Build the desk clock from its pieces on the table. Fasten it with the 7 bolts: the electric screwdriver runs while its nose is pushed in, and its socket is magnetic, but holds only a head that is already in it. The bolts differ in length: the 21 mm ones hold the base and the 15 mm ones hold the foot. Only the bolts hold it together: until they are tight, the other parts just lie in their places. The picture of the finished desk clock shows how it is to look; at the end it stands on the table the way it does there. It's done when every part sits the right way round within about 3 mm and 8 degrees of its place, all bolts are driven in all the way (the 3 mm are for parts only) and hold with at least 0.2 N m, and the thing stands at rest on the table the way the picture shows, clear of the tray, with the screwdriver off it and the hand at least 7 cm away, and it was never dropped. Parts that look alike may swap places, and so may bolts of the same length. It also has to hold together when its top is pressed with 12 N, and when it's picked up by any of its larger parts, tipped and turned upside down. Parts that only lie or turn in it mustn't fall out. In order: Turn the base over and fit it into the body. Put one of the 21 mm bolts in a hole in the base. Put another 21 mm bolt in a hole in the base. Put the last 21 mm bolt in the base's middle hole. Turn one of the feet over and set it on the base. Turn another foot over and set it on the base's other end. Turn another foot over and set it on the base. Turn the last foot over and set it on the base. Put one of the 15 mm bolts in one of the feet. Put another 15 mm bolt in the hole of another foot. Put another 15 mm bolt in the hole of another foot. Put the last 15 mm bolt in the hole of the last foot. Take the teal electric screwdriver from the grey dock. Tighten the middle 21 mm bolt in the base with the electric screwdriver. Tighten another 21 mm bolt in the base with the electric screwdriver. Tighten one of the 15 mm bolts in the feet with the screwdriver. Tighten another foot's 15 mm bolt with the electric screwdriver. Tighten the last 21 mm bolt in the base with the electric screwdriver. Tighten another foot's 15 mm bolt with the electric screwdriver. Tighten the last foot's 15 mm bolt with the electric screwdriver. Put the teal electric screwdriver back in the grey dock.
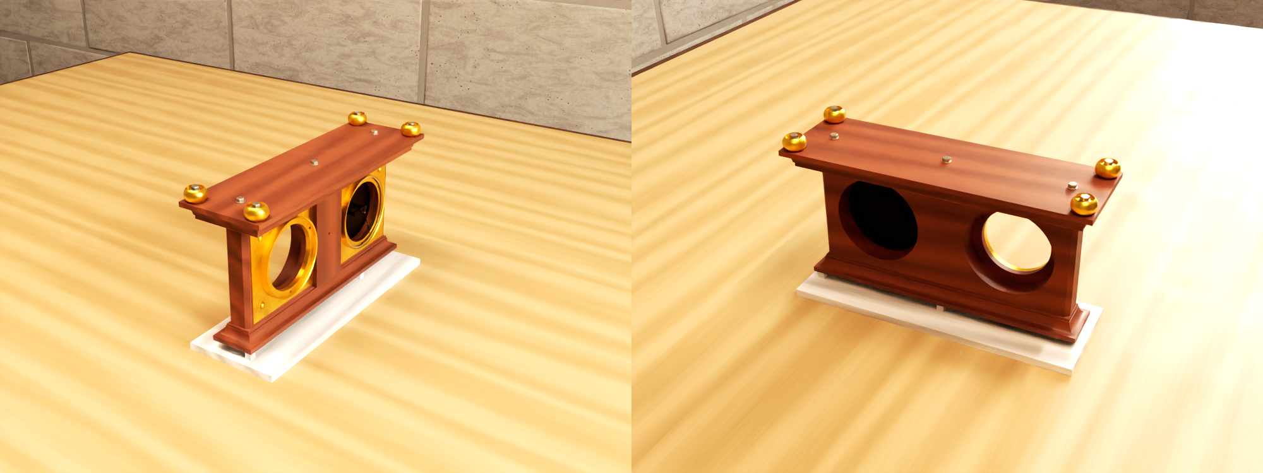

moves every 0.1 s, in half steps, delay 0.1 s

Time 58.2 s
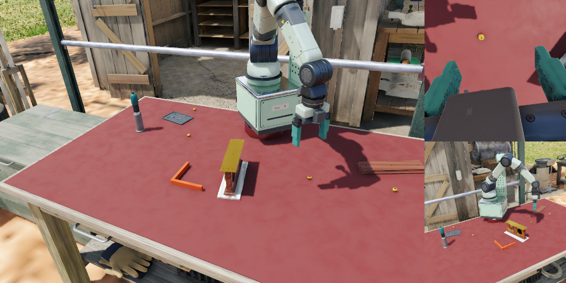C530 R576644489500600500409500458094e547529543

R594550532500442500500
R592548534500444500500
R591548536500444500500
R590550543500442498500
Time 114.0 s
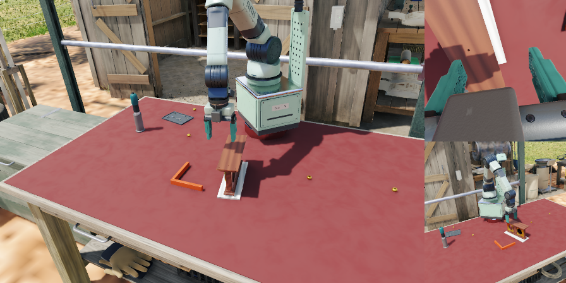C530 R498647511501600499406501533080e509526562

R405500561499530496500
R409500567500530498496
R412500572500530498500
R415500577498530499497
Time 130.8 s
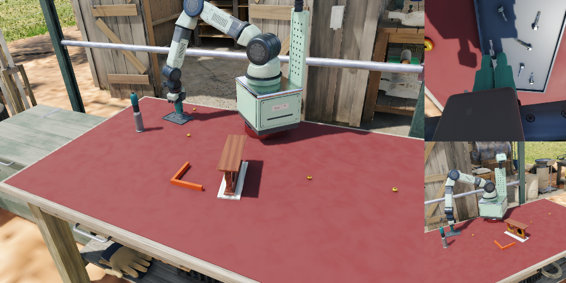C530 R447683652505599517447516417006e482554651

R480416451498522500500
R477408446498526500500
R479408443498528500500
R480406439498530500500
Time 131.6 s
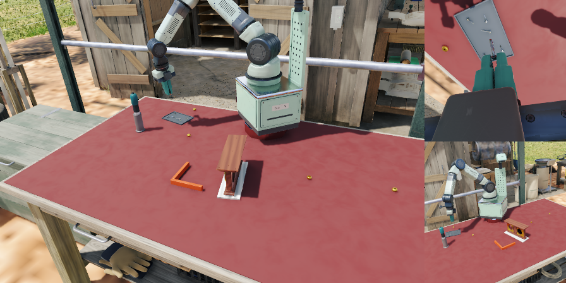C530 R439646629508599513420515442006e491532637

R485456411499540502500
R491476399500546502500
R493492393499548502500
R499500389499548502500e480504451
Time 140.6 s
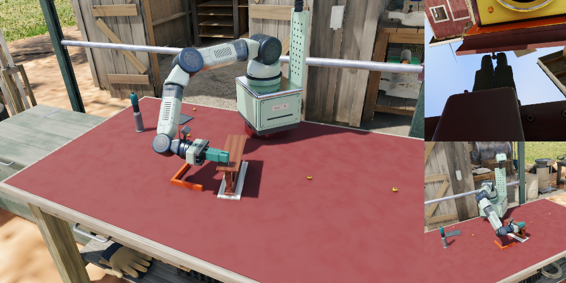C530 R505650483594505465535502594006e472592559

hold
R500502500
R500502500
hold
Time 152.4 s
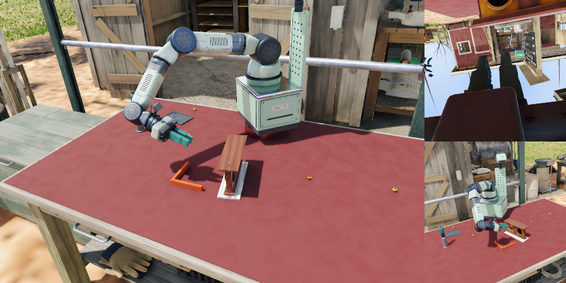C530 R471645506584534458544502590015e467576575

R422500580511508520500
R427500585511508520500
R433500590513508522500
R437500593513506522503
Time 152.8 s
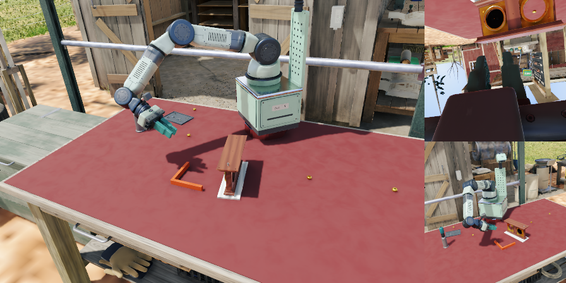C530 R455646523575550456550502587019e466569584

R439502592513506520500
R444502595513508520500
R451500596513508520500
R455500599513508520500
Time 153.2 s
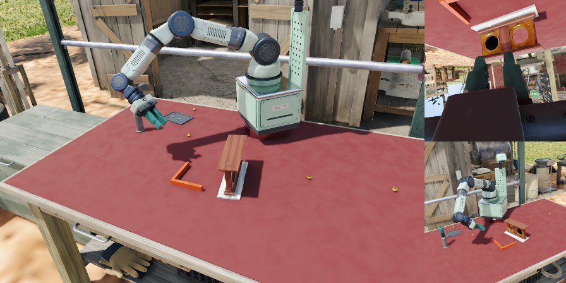C530 R442646543564564458554502584022e466562593

R459500604515508519500
R463500605515508521504
R471500605515508519500
R474500609515508519505
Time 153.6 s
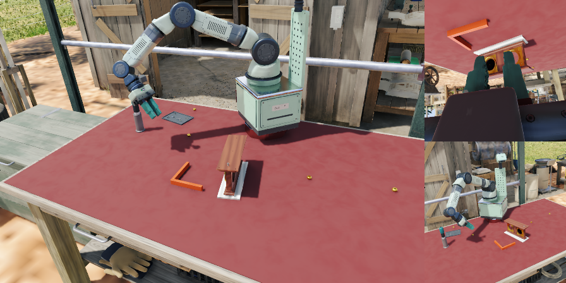C530 R434646565551577461559502581022e469555601

R478500608515508519500
R483500605517506519500
R488500608517508519500
R493500611517508519500
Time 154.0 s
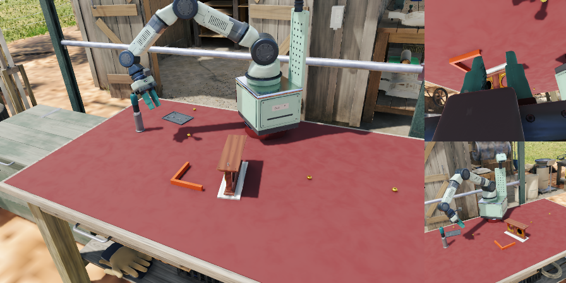C530 R430646588538587468563501578027e473547609

R501500609516508517506
R505500608516508517504
R509506601516506517500
R513514598516506517500
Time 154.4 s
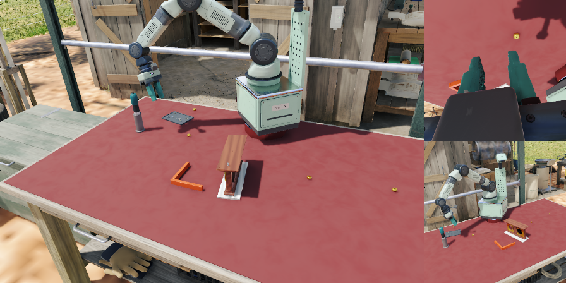C530 R430646611524594476568501573031e478540615

R515532591516506515500
R517550580513506513500
R518570570513506511500
R518582561511506510500
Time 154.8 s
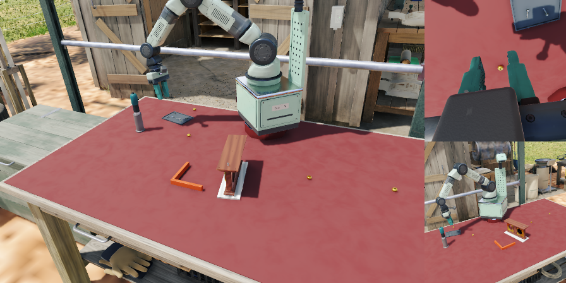C530 R433654629514598485571501571031e480538621

R520592557511504510505
R519592555510504508503
R517584547510504508500
R515574540508504506500
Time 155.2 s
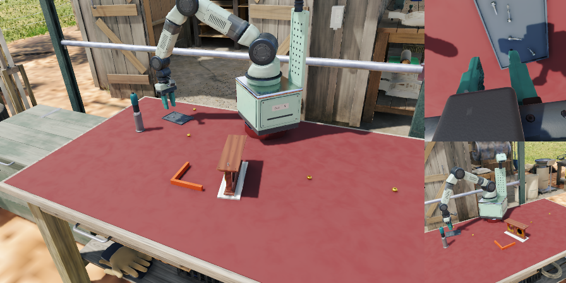C530 R437673641507599492573500568034e476546627

R510558526505502505500
R506540517
R502524508503500503500
R500512502
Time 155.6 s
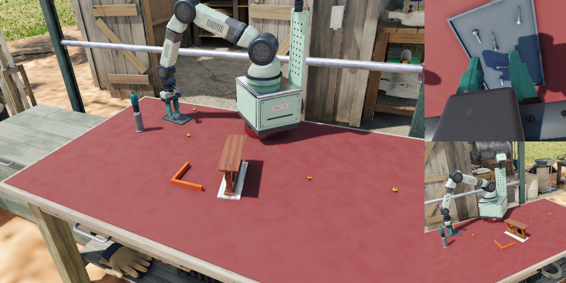C530 R439684647504600495574500567034e473554631

R500504500500500500500
hold
hold
hold
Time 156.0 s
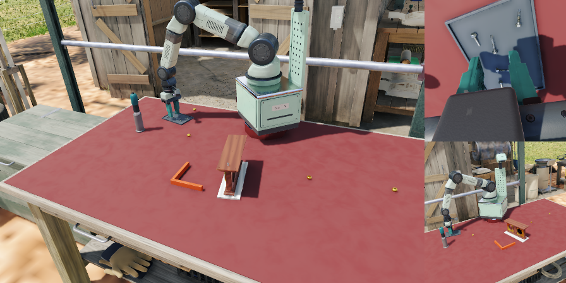C530 R439685647504600496574500567034e472555632

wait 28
R500500500500500500489
R500504500
R500506500500500500477
R502510500
R502512500500498500500
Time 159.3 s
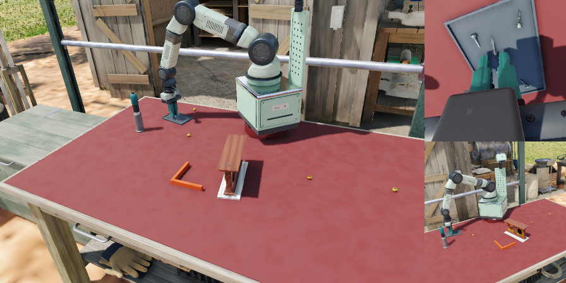C530 R439686647504600496574500567011e472556632

R502512500
R500510500
R500508500
R500506500
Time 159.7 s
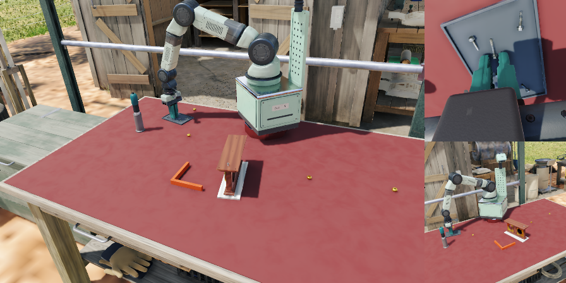C530 R440689647504600496574500568011e471557632

R500504500
R500504500
R500504500
R500504500
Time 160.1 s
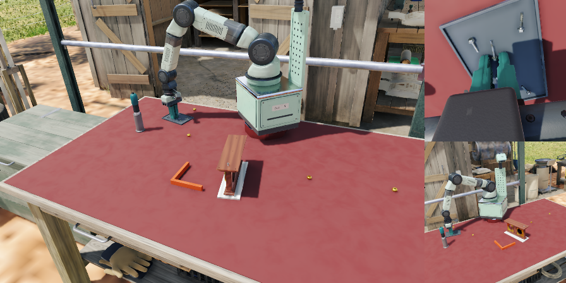C530 R440689647504600496574500568011e471558632

R500500500
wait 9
R500500500500500500489
hold
hold
hold
hold
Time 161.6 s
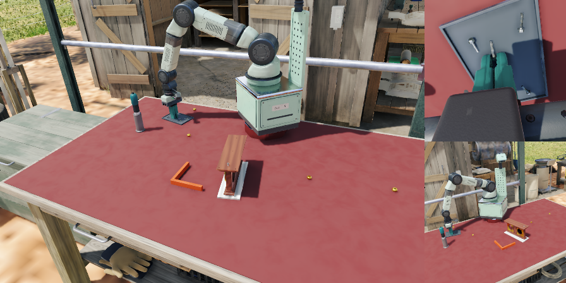C530 R440689647504600496574500568006e471558632

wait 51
R500498500
R500494500
R500484498
R501476496
R499460486497498497500
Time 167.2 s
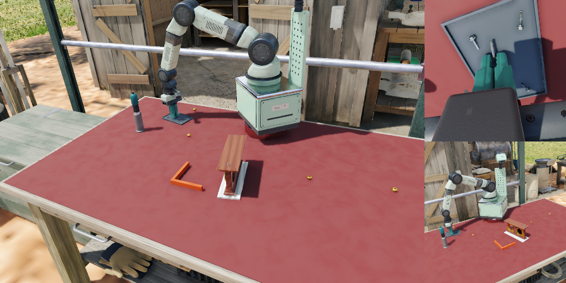C530 R440687646504600496574500568006e471557632

R498446472495496495500
R498432455492492492500
R498422441489490490500
R499416434489490488500
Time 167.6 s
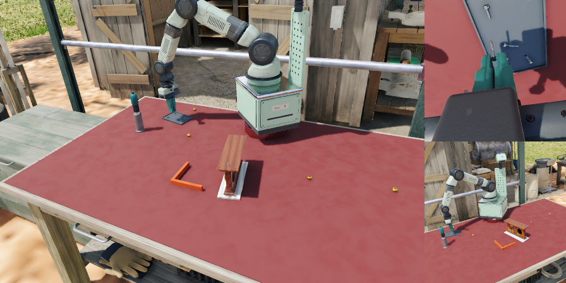C530 R439675639508599492571500571006e475549628

R501412432487490487500
R502412430486488485500
R506418429486488485500
R511428415486488483500
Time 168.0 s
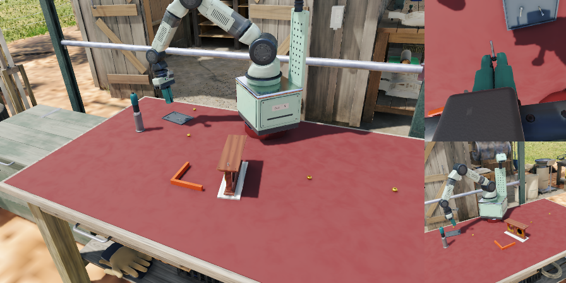C530 R440657625519597484565500576006e480539621

R518446410485486481500
R527466395482482477500
R532484392481480474500
R541494386483480471500
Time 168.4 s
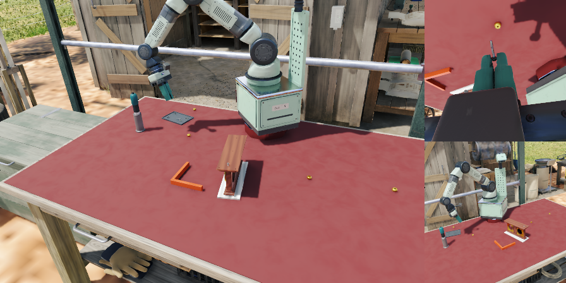C530 R444646604534591476556501583006e482535615

R549498384483480469500
R555498391483480469500
R560500396484478469500
R567500402486478468500
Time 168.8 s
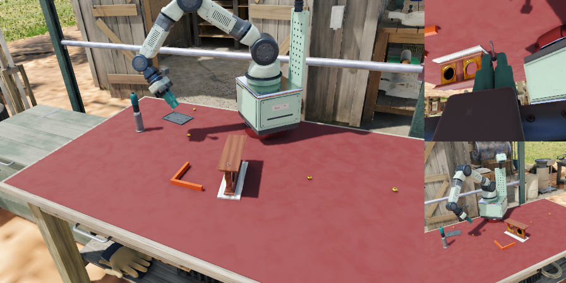C530 R455646581557577473542500591006e477541607

R574500405486478466500
R578498414488478466500
R580498422490478465500
R584498429490478465500
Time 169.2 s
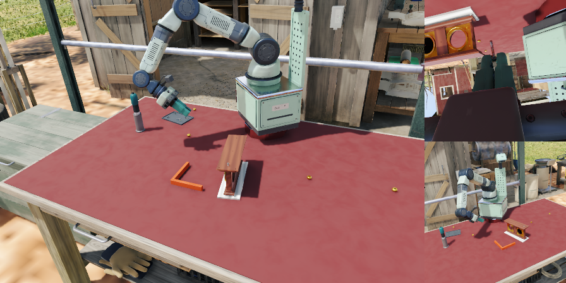C530 R470645561578559478527500596006e473548598

R585500435492480465500
R590500444494480466500
R595500449496478466500
R595500457496478466500
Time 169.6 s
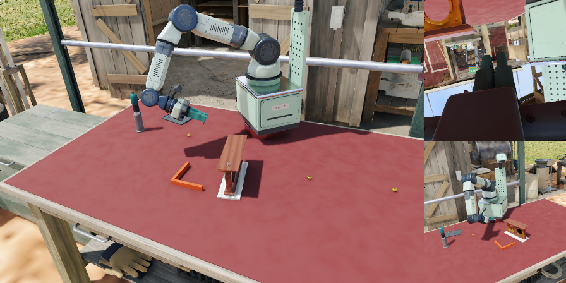C530 R489645548593536489511501599006e470557588

R594500464498478466500e490554457
R588498471499480467500
R575498480501484471500
R555500489501488479500
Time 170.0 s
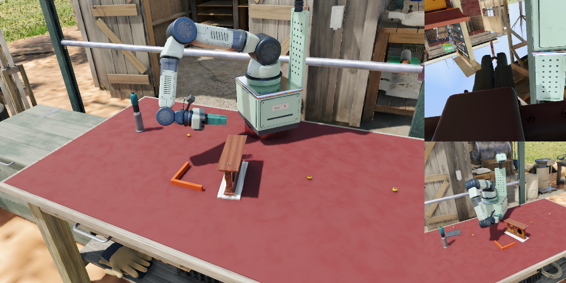C530 R508645541599513504496501600006e468567578

R536500496501492485500
R518500498
R508500498
R502500500500500500500
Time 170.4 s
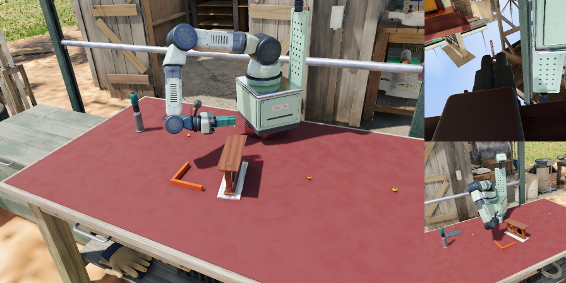C530 R515645540600504509491501600006e468572574

hold
R498500500
hold
hold
hold
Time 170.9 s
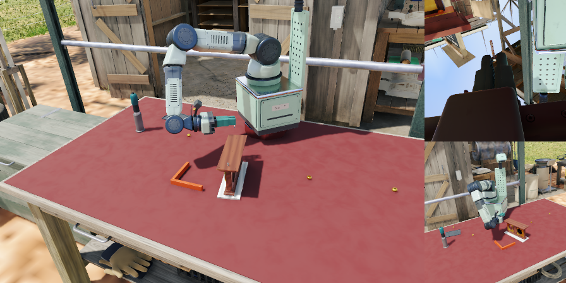C530 R515645540600504509491501600006e468572574

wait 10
R501500498
R501500487
R501502477
R503508462
R505512452
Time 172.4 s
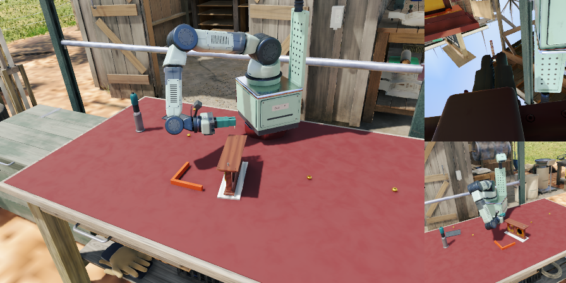C530 R515645538600504509491501600006e468573573

R506514457
R504514472
R501512485
R501510494
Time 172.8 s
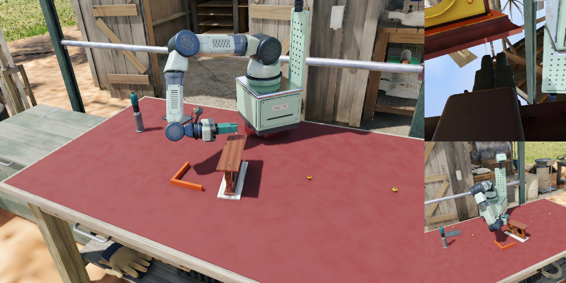C530 R516648529600504509491501600006e470577567

R500508500
R500506502
R500504500
hold
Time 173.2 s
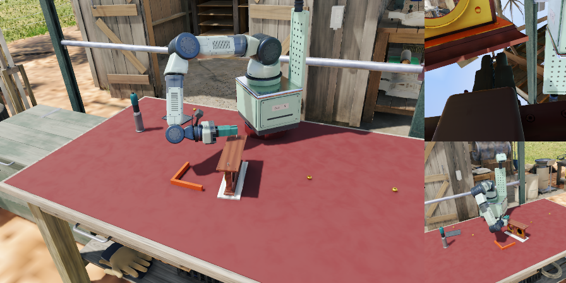C530 R516650529600504509491501600006e470579567

R500502500
hold
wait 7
R500502500
R500506500
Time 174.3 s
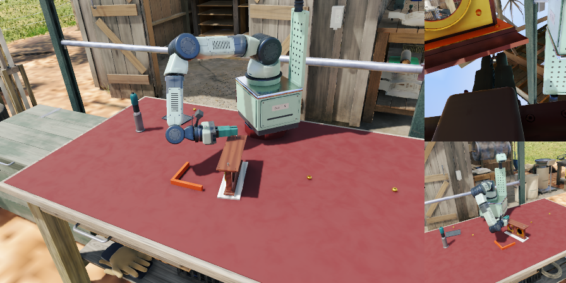C530 R516650529600504509491501600006e470579566

R500508500
hold
hold
hold
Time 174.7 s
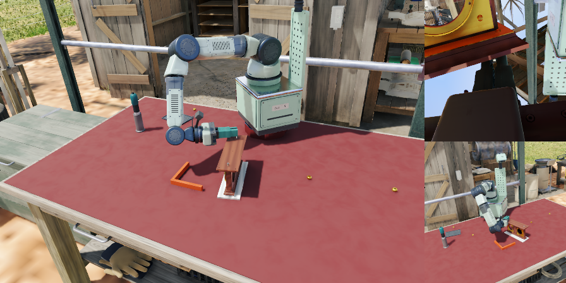C530 R516651529600504509491501600006e470581566

R500502500
R500506500
R500510500
R500510502
R500508502
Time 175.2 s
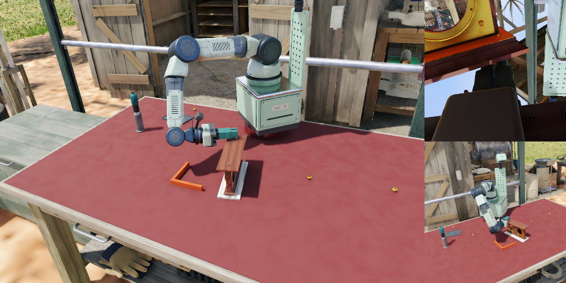C530 R516653529600504509491501600006e470582566

R500508500
R500506500
hold
hold
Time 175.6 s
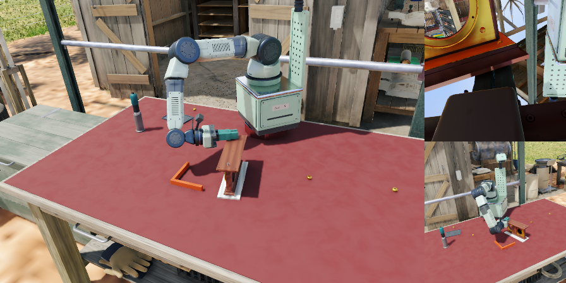C530 R516654529600504509491501600006e469583566

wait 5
R500500500500500500515
R500500500500500500506
hold
hold
hold
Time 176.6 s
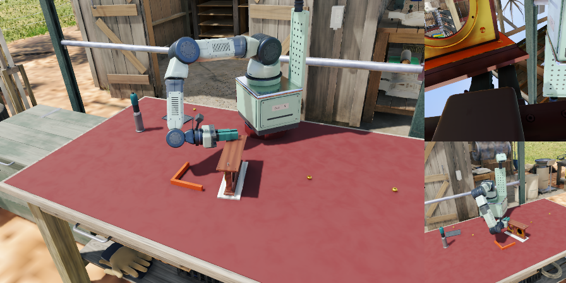C530 R516654529600504509491501600012e469583566

hold
hold
hold
hold
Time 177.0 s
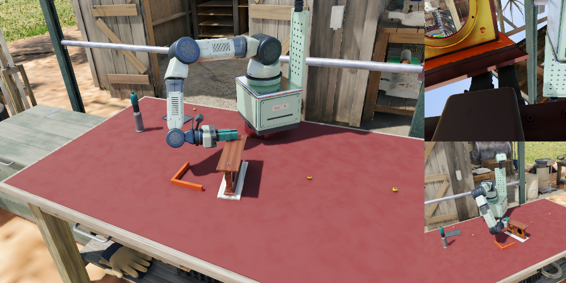C530 R516654529600504509491501600012e469583566

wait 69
R500498500
R500494500
R498486500
R496478501500502502500
R484472504499510506500
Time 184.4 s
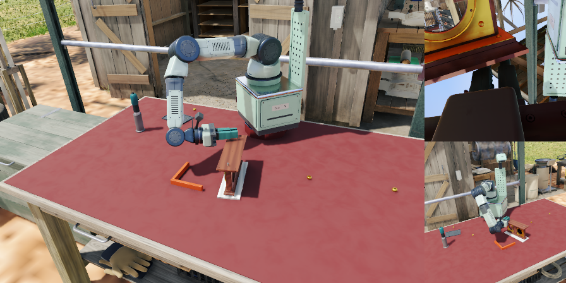C530 R516652529600504508492501600012e469582566

R469470507500520510505
R450474514500532516500
R435480519501544522504
R418488527504554528500
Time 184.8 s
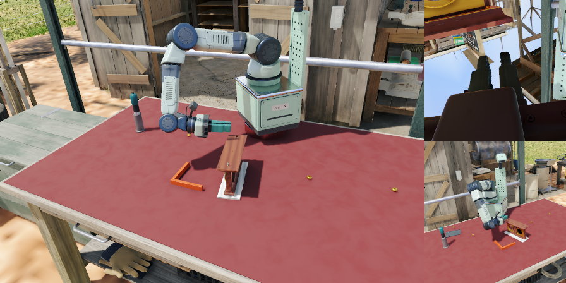C530 R508646531599513491509501600017e468572574

R409498534509560529500
R405502541513562530500
R408500546515562527504
R410500556519562526500
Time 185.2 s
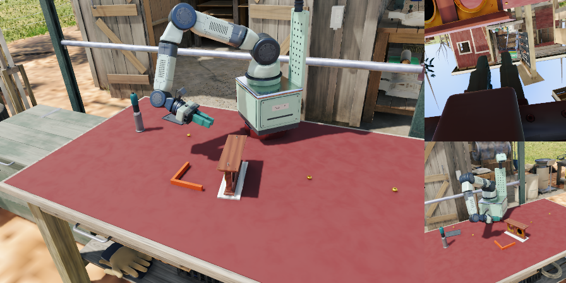C530 R489646538581535453550500587016e469556593

R412500562522562526504
R417500567523562521500
R419502574527564518500
R424502579528560516500
